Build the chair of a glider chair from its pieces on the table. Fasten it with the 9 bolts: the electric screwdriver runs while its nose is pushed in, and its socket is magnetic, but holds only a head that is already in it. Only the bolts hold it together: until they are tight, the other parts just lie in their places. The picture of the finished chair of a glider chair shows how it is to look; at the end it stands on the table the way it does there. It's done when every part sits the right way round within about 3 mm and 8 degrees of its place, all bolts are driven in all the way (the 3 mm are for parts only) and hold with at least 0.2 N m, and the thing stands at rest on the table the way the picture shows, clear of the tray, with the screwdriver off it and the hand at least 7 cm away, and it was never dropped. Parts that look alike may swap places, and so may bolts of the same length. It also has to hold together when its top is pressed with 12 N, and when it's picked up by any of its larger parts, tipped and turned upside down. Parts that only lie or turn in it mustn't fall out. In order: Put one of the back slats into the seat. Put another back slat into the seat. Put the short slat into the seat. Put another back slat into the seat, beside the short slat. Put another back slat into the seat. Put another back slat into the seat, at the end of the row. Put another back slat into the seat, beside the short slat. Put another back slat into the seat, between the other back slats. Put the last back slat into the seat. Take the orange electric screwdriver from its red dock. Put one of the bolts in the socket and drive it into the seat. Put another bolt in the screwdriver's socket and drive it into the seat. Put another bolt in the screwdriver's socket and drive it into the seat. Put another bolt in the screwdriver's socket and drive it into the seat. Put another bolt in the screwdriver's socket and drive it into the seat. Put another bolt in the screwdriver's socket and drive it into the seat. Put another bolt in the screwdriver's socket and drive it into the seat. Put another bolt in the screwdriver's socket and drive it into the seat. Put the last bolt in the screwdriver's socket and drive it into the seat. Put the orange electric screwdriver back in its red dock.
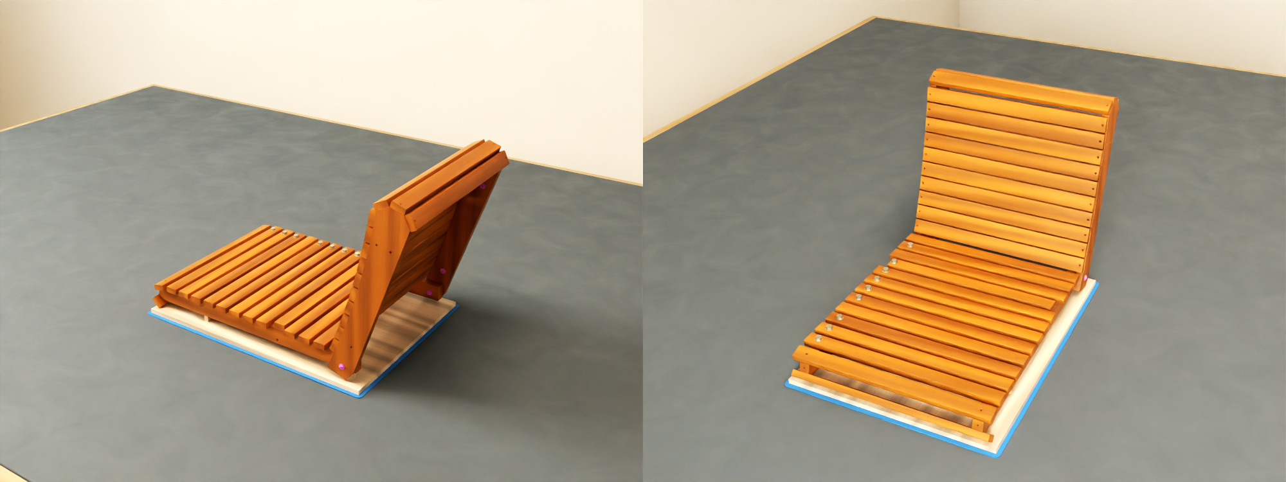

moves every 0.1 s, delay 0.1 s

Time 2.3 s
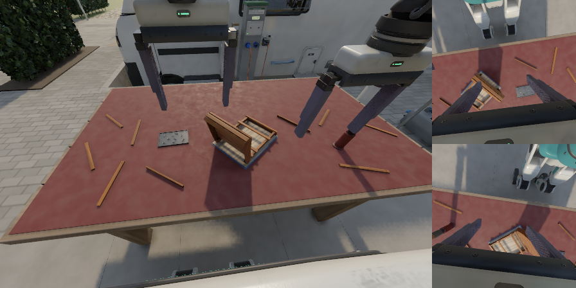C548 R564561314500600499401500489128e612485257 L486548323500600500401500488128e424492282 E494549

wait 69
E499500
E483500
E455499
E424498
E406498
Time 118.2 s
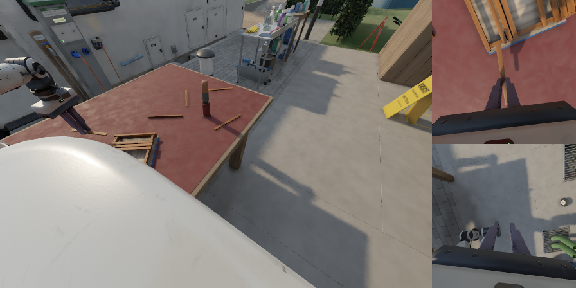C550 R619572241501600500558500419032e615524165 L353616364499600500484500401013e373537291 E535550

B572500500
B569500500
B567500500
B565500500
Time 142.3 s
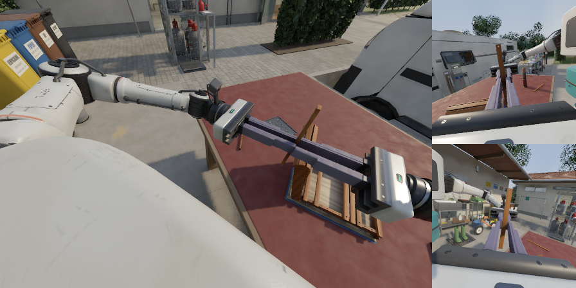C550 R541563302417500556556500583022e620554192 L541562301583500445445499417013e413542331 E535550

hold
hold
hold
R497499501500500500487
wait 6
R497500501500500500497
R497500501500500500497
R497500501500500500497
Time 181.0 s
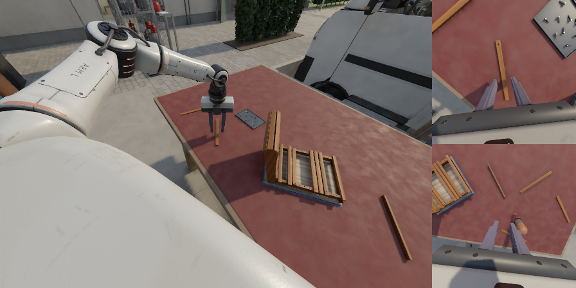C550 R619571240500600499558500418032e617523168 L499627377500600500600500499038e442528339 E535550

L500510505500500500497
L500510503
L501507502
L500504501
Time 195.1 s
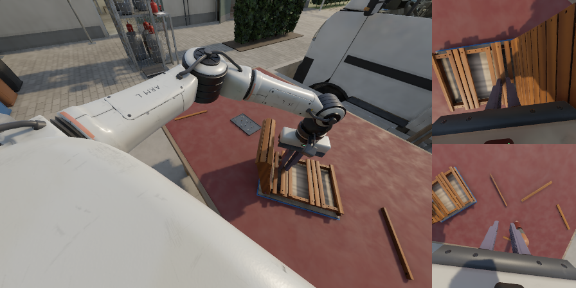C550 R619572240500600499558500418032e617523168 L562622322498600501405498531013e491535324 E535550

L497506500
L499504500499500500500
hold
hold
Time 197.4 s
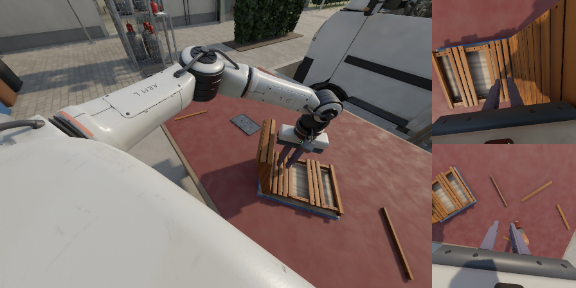C550 R619572240500600499558500418032e617523168 L562620325499600500405499531032e489534325 E535550

hold
L500500500
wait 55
E496500
E477500
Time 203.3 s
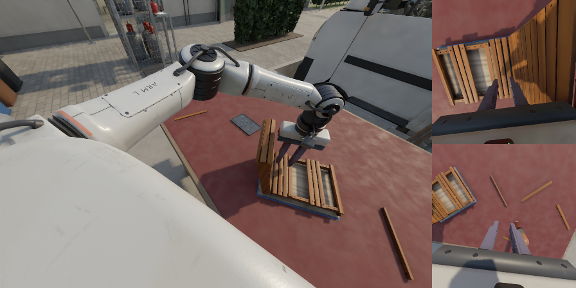C550 R619572240500600499558500418032e617523168 L562618326499600500405499531033e490534325 E535550

E447500
E413500
E384500
E366499
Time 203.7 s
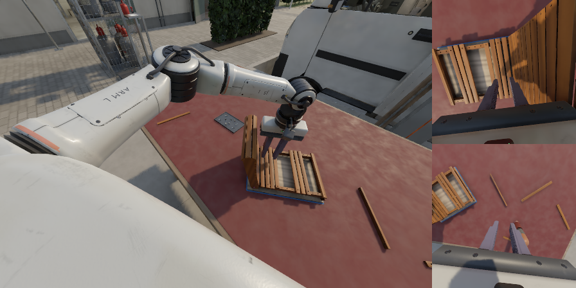C550 R613572269500600499576500435032e629523199 L537618339499600500400499507033e467534320 E521550

E360499
E368500
E389500
E420500
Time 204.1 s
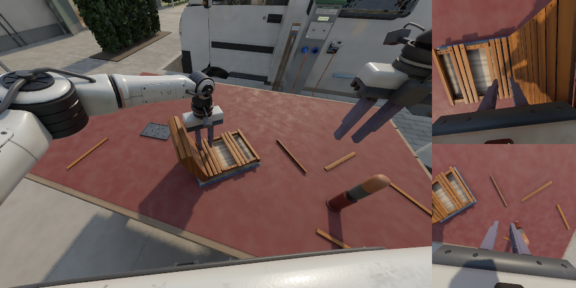C550 R572572327500600499599500488032e625523277 L471618342499600499413499450033e423534288 E487550

hold
hold
hold
hold
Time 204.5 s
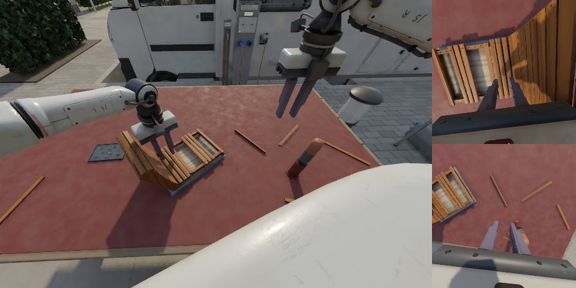C550 R551572340500600500600500508032e612523302 L449618334499600499425499434033e412534272 E475550

hold
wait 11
R502502502500501500500 L500499500
R504505504500502500505 L500497500
R509511508500505500500 L500493500
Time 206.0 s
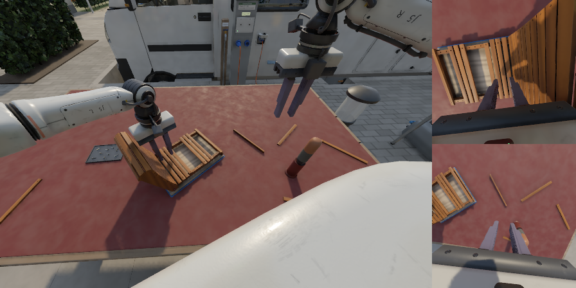C550 R551573341500600500600500508032e612523303 L448618334499600499426499433033e412534271 E475550

R513516512500508500500 L500490499
R516520515500510500500 L500485499500497500500
R518523517500511500500 L499480500500494500500
R520524518501511500500 L498472500500487500500
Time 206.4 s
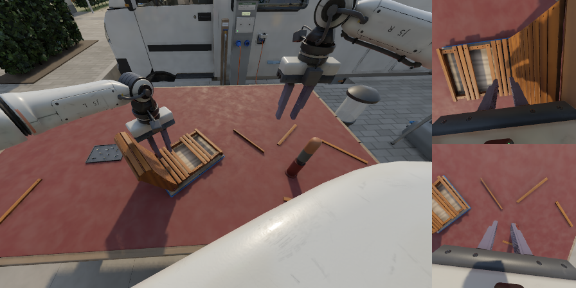C550 R556580346500600499600500496037e614526301 L448612334499600499428499431033e411531271 E475550

R521523519501512500505 L497466498500480500500
R521523518501512499500 L496460496500474500500
R520523518500512499500 L494457496500470500500
R519523518501512500500 L492455493500468500500e496471491
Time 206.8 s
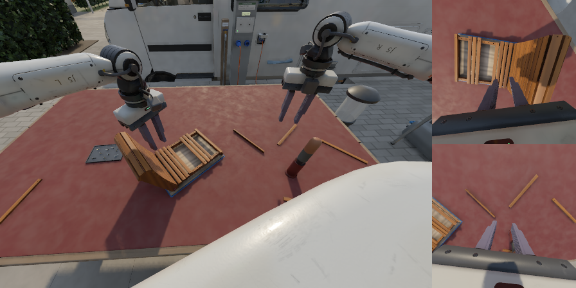C550 R565591354501600499598499478042e615529300 L446597333500600500454499411033e409523269 E475550

R520523518501511500500e501502499 L490456490500468500500
R521524518501511500500 L488458486500468500500
R519524518501512500504 L485461483499467500500
R518526517500512500500 L482467479499467500500
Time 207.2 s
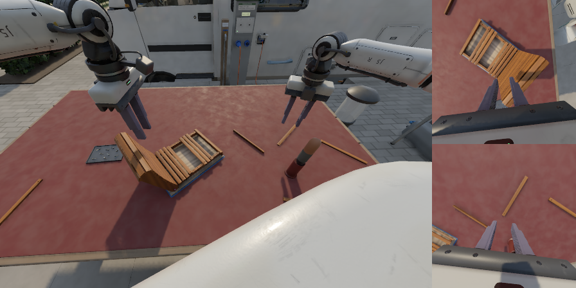C550 R574602362500600499592500461042e615530300 L442579328500600500501500400033e406511263 E475550

R517525518501512500500 L478470476500468500500
R517526518501512499500 L474476472500468500500
R518525517501511499497 L471481469499467500500
R517525516501511500500 L469486468499467500500
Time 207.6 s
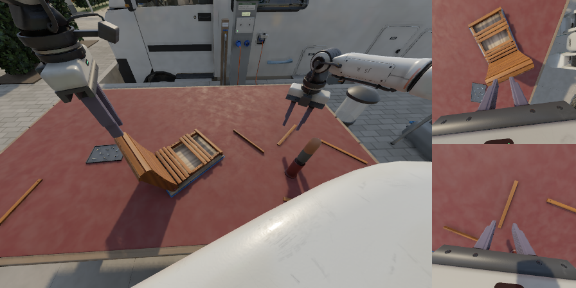C550 R583614371501600499582499443046e612532304 L430565315499600500554501416033e394501249 E475550

R516525514501511500500 L469490467499468500500
R512522511501509500500 L468496466499468500500
R508518508501506500500 L468500466499467500500
R504512505501504500500 L468503465499467500500
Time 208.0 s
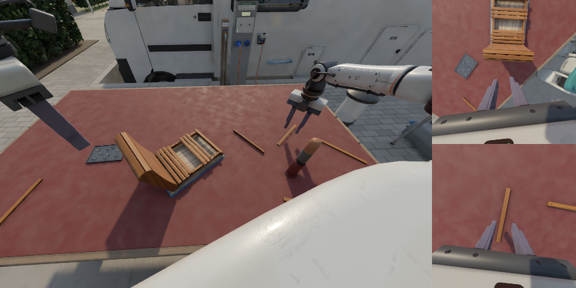C550 R588624376500600500574500433043e609535307 L416563301500600500587500451033e384500233 E475550

R502507502 L469505465500468500500e483502459
Re499498501 L469507465500468500500
L470508465499468500500
L469510466499468500500
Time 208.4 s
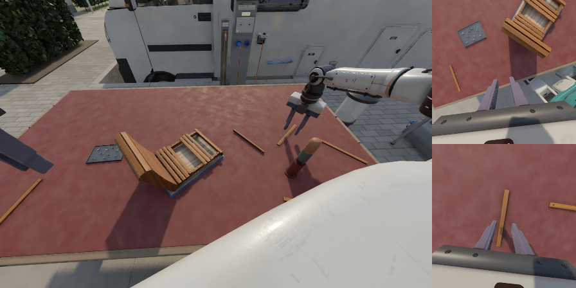C550 R588626376500600500573500431043e608535308 L404566287500600501600500492033e378502219 E475550

R500501500 L468512467499467500500
L468511467499467501500
L469510467499468501500
L472508470500471500500
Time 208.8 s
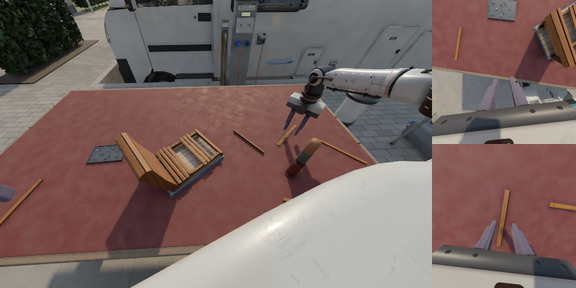C550 R588626376500600500573500431043e608535308 L391571273500600500591500540033e372508202 E475550

L475506474500474500500
L481503481499481500500
L489502488499489500500
L494501494499494501500
